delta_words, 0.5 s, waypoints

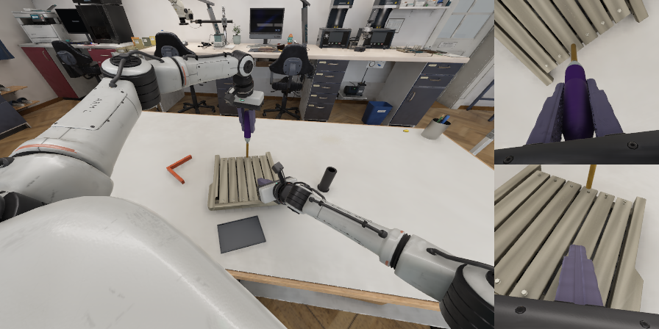R 56 503 454, -31 57 76, 92 0 38, 0. L 5 358 627, 9 97 22, -92 0 39, 30. Base. Head 38 42. Camera 1307, 0 67 74, 100 0 0

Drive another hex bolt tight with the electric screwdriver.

R right 2 down 8 near 1 tipnear 1 open 1 L right 29 up 19 away 9 close 10 B500500500 E501500
